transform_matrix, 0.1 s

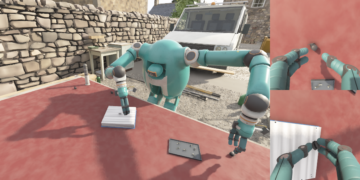R 540 40 854, 12 33 -94, 69 65 31, 9, tips 0 -13 145, 12 13 146, -12 13 147. L 405 582 820, 0 -2 -100, 96 29 -1, 31, tips 0 25 145, 12 -23 147, -12 -23 147. Base. Camera 1048 486 1312, -72 -55 -43, -61 79 2
right matrix: -0.717 0.687 0.116 0.540 0.681 0.654 0.329 0.040 0.150 0.315 -0.937 0.854; gripper: 0.009; thumb: 0.000 -0.013 0.145; index: 0.012 0.013 0.146; middle: -0.012 0.013 0.147
left matrix: -0.290 0.957 -0.003 0.405 0.957 0.290 -0.015 0.582 -0.013 -0.008 -1.000 0.820; gripper: 0.031; thumb: 0.000 0.025 0.145; index: 0.012 -0.023 0.147; middle: -0.012 -0.023 0.147
base: 0.000 0.000 0.000

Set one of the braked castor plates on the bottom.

right matrix: -0.486 0.868 0.102 0.551 0.849 0.440 0.294 0.030 0.210 0.229 -0.951 0.854; gripper: 0.000; thumb: 0.000 -0.007 0.143; index: 0.012 0.005 0.143; middle: -0.012 0.009 0.145
left matrix: -0.334 0.943 -0.003 0.404 0.943 0.334 0.000 0.587 0.001 -0.003 -1.000 0.809; thumb: 0.000 0.024 0.145; index: 0.012 -0.023 0.146; middle: -0.012 -0.024 0.147
